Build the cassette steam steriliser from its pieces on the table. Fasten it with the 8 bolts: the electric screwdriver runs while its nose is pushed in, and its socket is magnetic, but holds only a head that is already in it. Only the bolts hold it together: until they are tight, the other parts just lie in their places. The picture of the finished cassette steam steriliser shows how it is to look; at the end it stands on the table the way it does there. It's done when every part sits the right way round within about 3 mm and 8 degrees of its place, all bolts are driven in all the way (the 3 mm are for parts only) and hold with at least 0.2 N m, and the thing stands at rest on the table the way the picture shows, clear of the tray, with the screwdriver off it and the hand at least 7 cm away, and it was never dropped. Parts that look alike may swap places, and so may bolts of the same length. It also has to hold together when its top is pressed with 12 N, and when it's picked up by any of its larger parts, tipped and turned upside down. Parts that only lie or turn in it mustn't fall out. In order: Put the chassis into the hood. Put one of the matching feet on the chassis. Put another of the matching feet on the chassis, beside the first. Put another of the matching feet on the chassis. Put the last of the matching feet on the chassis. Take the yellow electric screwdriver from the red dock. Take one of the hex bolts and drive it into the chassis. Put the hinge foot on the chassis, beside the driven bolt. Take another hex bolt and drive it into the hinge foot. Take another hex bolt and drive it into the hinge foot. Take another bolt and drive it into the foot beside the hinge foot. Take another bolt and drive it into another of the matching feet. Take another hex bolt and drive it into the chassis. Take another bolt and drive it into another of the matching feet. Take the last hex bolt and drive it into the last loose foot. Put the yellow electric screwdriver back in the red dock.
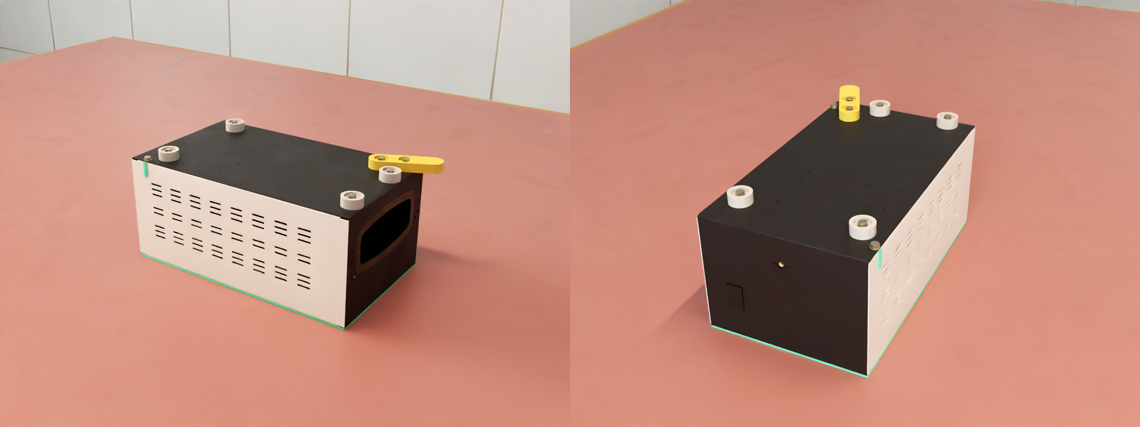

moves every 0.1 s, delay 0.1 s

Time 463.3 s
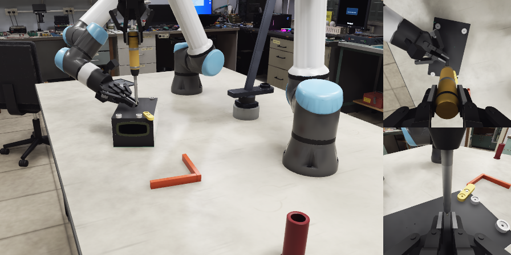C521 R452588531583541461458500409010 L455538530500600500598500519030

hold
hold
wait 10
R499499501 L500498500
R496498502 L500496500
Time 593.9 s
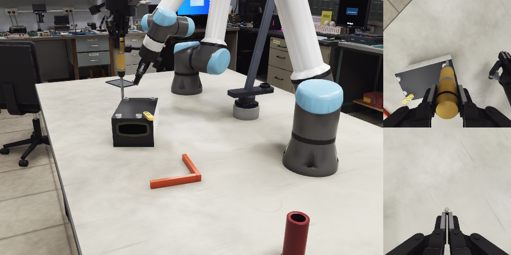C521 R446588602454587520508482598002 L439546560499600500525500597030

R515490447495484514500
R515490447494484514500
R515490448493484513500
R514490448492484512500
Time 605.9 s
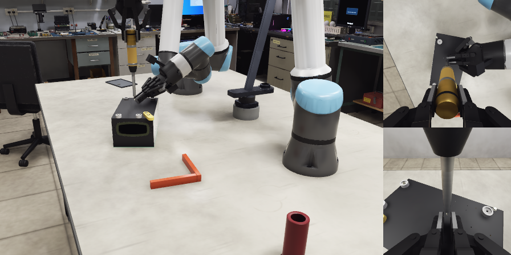C521 R455587543424554465458500591010 L452538542500600500598500519030

hold
hold
hold
hold
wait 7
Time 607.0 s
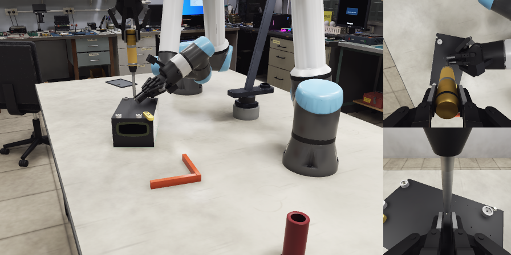C521 R455587543424554465458500591010 L452538542500600500598500519030

hold
hold
hold
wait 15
R502498501 L500497500
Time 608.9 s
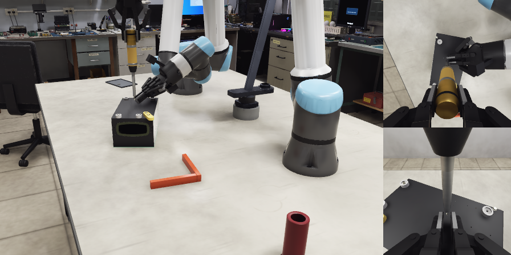C521 R455587543424554465458500591010 L452538542500600500598500519030

R504496502 L500495500
R508492503 L499492501
R511488505 L498491503
R510484510499502499500 L495490508
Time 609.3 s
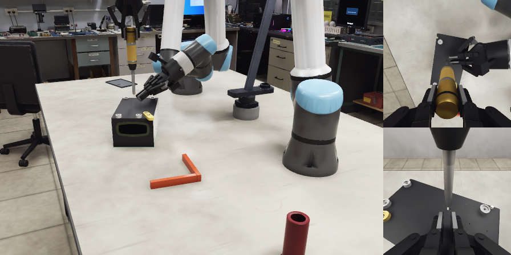C521 R457586544424554465458500591010 L452536542500600500598500519030

R506483515497504498490 L491492514
R497482520495508497500 L487496520
R487483526493512495500 L485500524
R477487533490516493500 L485505523
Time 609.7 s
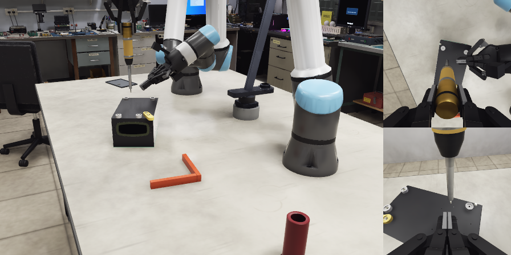C521 R458577552422554468466507594000 L447533549500600500598500519030

R470490537488519492500 L488509520
R466493541488521492500 L492511513
R465495543488522491500 L495510507
R467497544487522491500 L498507502
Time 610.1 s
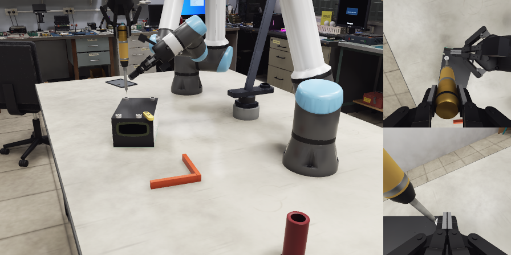C521 R445574569422559480495526596000 L443537556500600500598500519030

R470498544487522491500 L500504500
R471499546487522491500 L500501500
R472500546488522492500
R473502548488523491500
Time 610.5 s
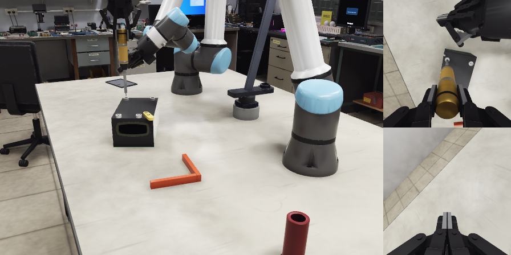C521 R432573588425566492529543585000 L442539557500600500598500519030

R475504549487522491500
R477504549487522492500
R478505549487522491500
R480506550488522491500
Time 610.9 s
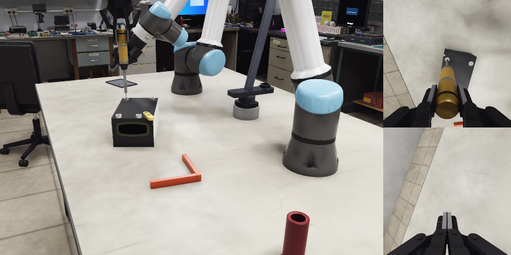C521 R422575609434575501560552561000 L442539557500600500598500519030

R481506551487522491500
R484508552487522491500
R485509552487522491500
R486510552487522491500
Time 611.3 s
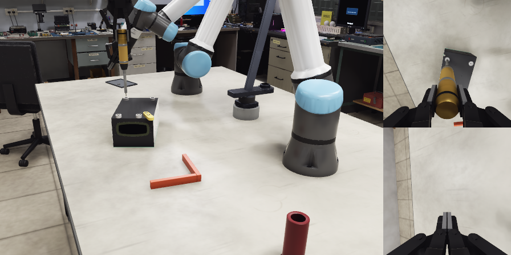C521 R414579631446584505582551526000 L442539557500600500598500519030

R488511552487522492500
R490512551487522492500
R492513550487522491500
R493515550487522491500
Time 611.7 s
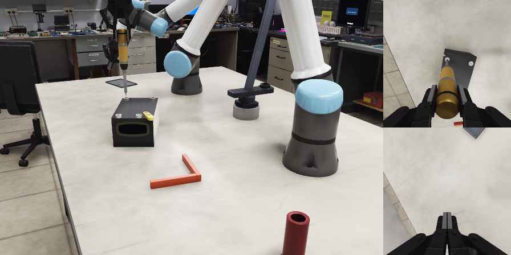C521 R409584653459591502590541488000 L442539557500600500598500519030

R494517551487523491500
R496519550487523491500
R497520549487522491500
R498521546488521491500
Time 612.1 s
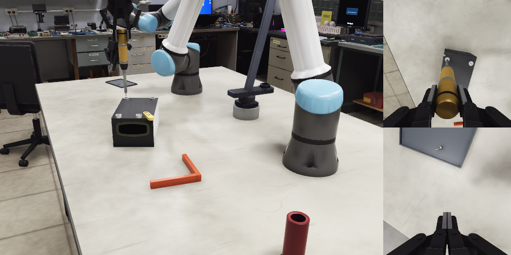C521 R407592675471596495584522451000 L442539557500600500598500519030

R500522542489520491500
R501523535491517493500
R501523527493513495500
R500520517496508497500
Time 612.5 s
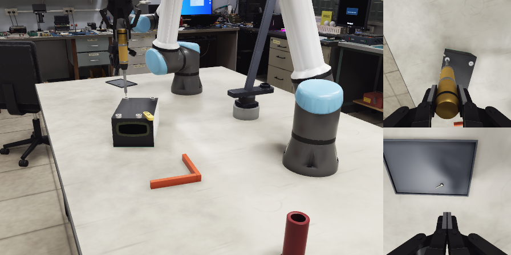C521 R407601692480597485569503427000 L442539557500600500598500519030

R500517508498504499500
R500512503
R500508501
R499503500501500500500
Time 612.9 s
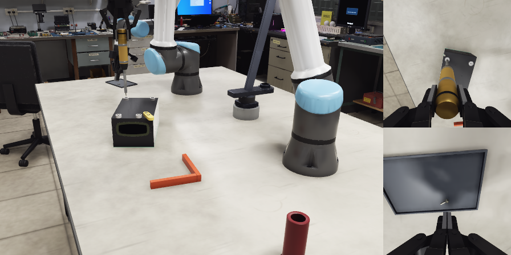C521 R407608695481597483564499424000 L442539557500600500598500519030

hold
R500500500
hold
hold
hold
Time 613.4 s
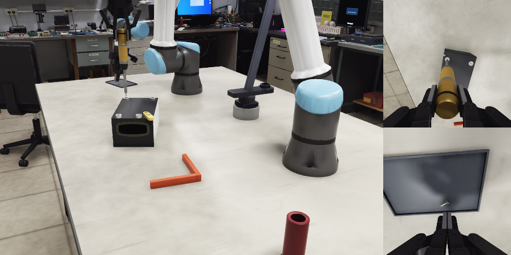C521 R407608695481597483564499424000 L442539557500600500598500519030

hold
hold
hold
hold
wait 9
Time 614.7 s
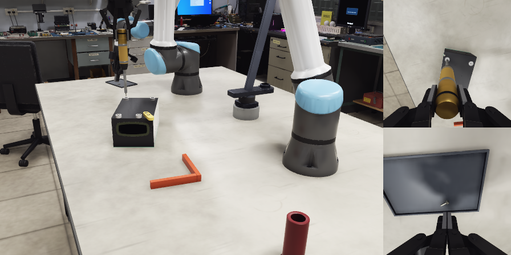C521 R407608695481597483564499424000 L442539557500600500598500519030

hold
hold
hold
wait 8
R500501500 L500500500
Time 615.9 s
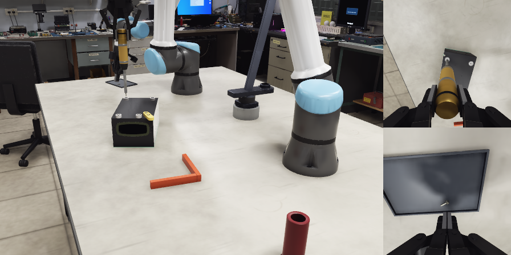C521 R407608695481597483564499424000 L442539557500600500598500519030

R500503500 L500501500
R500505500 L500502500
R500506500 L500503500
R500505500 L500503500
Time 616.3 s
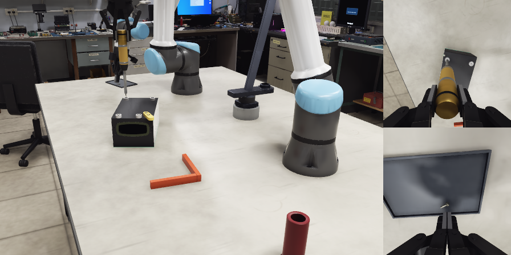C521 R407610695481597483564499424000 L442540557500600500598500519030

R500503500 L500503500
R501502501 L500502500
R503501502 L500501500
R504500503
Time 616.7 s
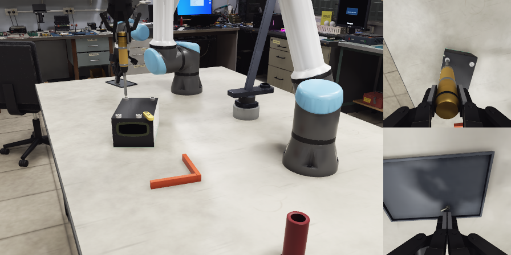C521 R407611695481597483565499424000 L442541557500600500598500519030

R505500504
R506500504
R506499504
R504498504
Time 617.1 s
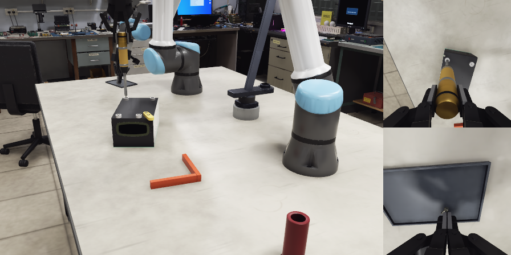C521 R409611697481597483564499424000 L442542557500600500598500519030

R503497503
R501495501
R499493500
R498493499
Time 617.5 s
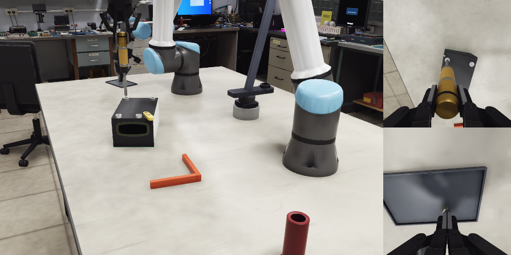C521 R410610698481597483564499424000 L442542557500600500598500519030

R499496499
hold
R500500500
hold
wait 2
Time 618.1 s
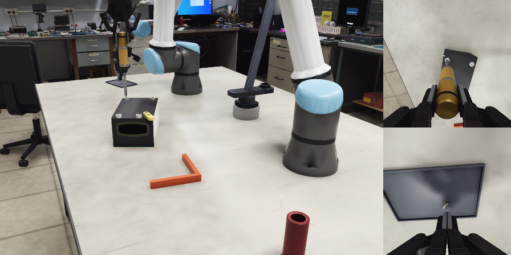C521 R410608698481597483564499424000 L442542557500600500598500519030

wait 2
L500500500
L500501500
L500502500
L500502500
L500502500
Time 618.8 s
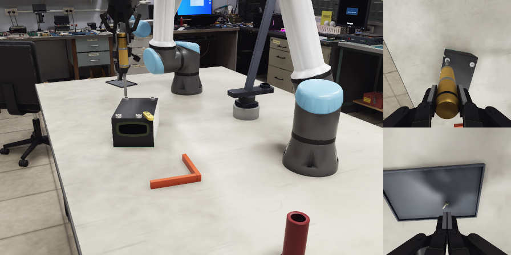C521 R410608698481597483564499424000 L442542557500600500598500519030

hold
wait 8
L501500500
hold
L502500500
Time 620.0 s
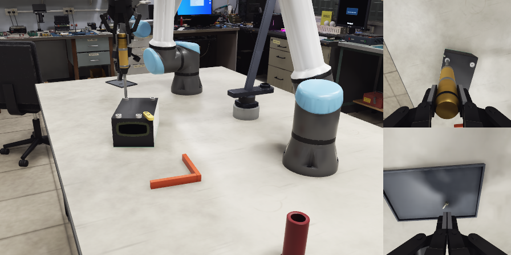C521 R410608698481597483564499424000 L442543557500600500598500519030

hold
L502500500
hold
hold
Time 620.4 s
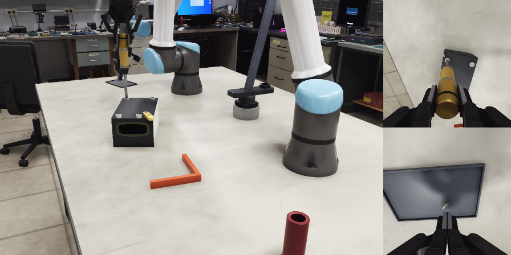C521 R410608698481597483564499424000 L443543557499600500598501519030

hold
hold
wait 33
R500499500500501500500
R499497500500503500500 L500501500
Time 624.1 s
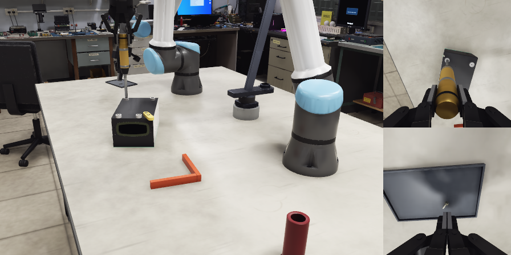C521 R410608698481597483564499424000 L443543557499600500598501519030

R499495500500506500514 L499502500
R499494500500509499509 L499504500
R499493501500513499500 L499505500
R498492502500518499500 L499504500
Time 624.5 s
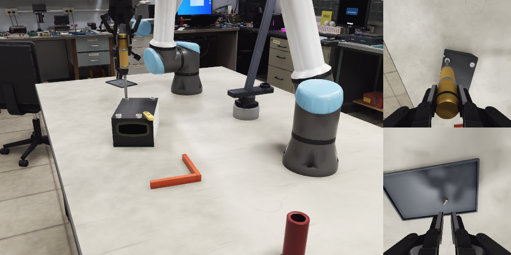C521 R409606698480597486556499417007 L443543557500600500598500519030

R498494502500520500500
R498498501500519500500
R499502501500516499500
R499506501501512499500
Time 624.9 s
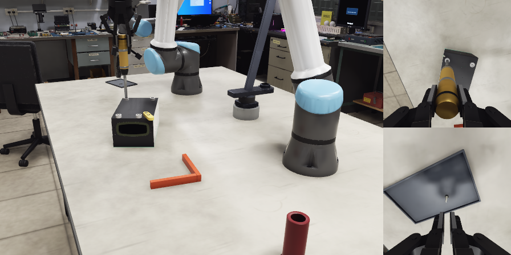C521 R409604698478597492530499405008 L442543557500600500598500519030

R500509501501508500500
R500511500 L500503500
R500510500500501500500
R500508500
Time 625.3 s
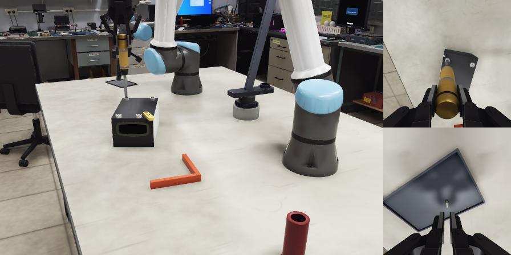C521 R409608699478597495521500402008 L442544557500600500598500519030

R500505500
hold
hold
hold
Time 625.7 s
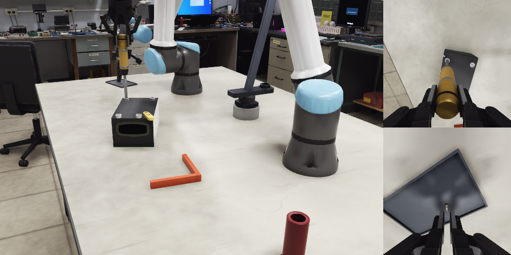C521 R409610699478597495520500402008 L442544557500600500598500519030

hold
hold
hold
hold
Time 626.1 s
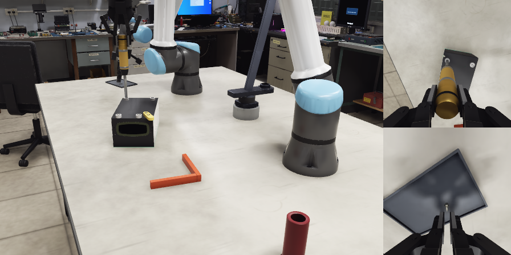C521 R409610699478597495520500402008 L442544557500600500598500519030

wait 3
L500503500
L500504500
hold
L500504500
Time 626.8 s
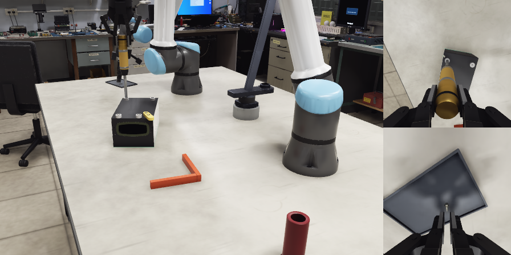C521 R409610699478597495520500402008 L442544557500600500598500519030

hold
hold
hold
hold
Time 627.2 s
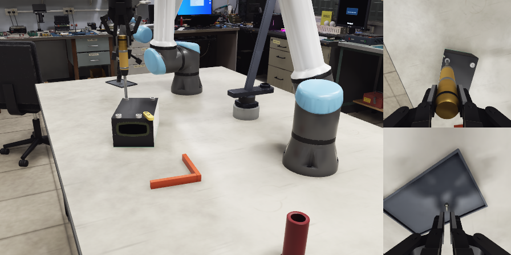C521 R409610699478597495520500402008 L442544557500600500598500519030

hold
hold
L500503500
L500504500
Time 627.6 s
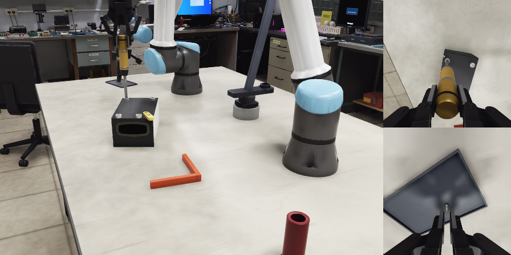C521 R409610699478597495520500402008 L442544557500600500598500519030

hold
hold
hold
hold
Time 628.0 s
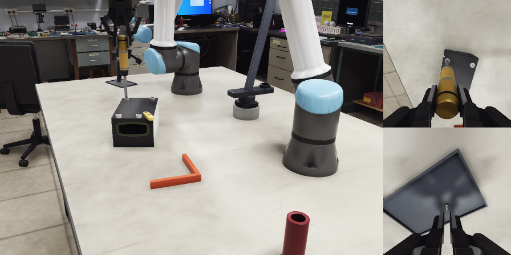C521 R409610699478597495520500402008 L442544557500600500598500519030

hold
hold
L500503500
hold
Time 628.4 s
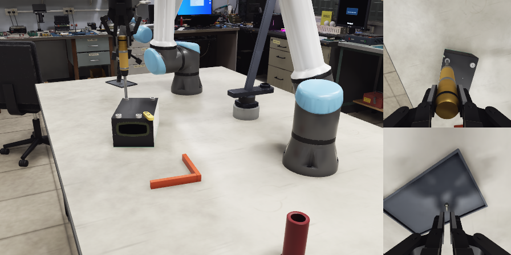C521 R409610699478597495520500402008 L442545557500600500598500519030

hold
hold
hold
hold
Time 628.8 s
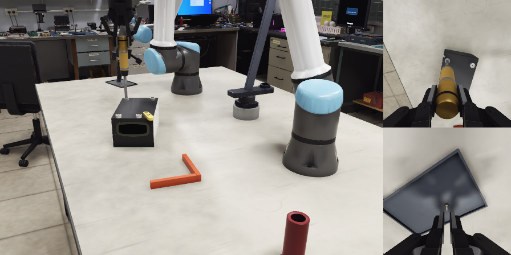C521 R409610699478597495520500402008 L442545557500600500598500520030

hold
hold
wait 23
R500501500
R500503500
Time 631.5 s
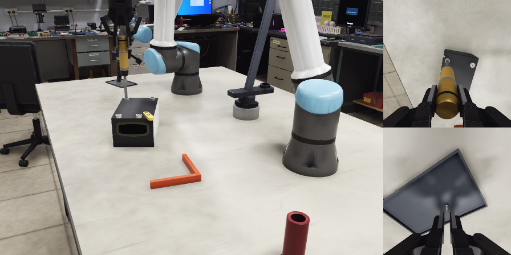C521 R409610699478597495520500402008 L442545557500600500598500519030

R500504500
R500505500
R500505500
R500504500
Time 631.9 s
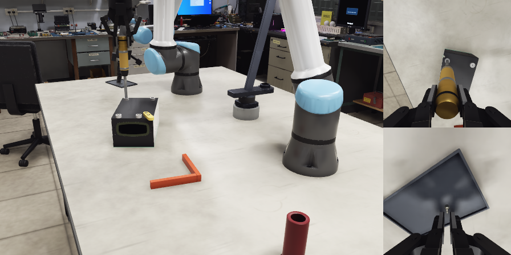C521 R409611699478597495520500402008 L442545557500600500598500519030

R500503500
hold
R500500500 L500499500
hold
